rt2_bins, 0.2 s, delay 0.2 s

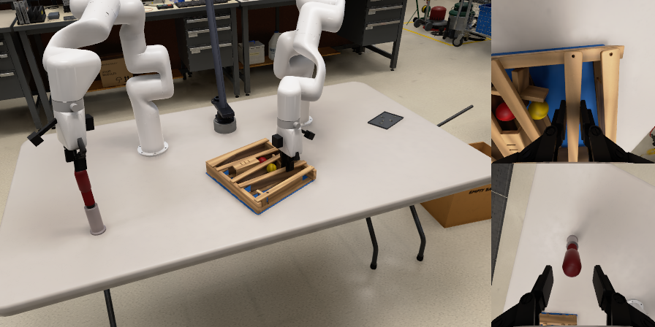R 501 -567 261, 5 -13 -99, -93 -37 0, 58. L 475 89 75, 1 -1 -100, 98 21 1, 19. Camera 1566 -414 833, -81 26 -53, 33 94 -4

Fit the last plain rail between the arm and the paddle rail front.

0 128 128 128 128 128 128 89 127 128 128 128 128 128 229
